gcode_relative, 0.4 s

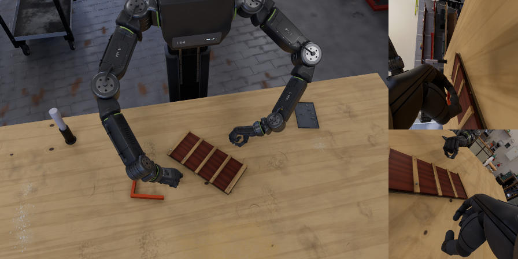R 574 -182 83, -1 0 -100, 0 100 0, 12, tips 14 22 90, 14 56 92, 5 36 62, -8 34 55, -18 33 50. L 446 101 56, 43 -54 -73, 63 75 -19, 0, tips 15 -32 90, 16 -43 91, 5 -36 59, -9 -34 52, -18 -34 47. Base. Camera 1077 -192 1200, -54 11 -84, 18 98 1

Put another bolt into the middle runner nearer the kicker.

T2 G91 G1 X23.9 Y-60.1 Z2.6 A-1.9 B-9.8 C-8.6 S0.0
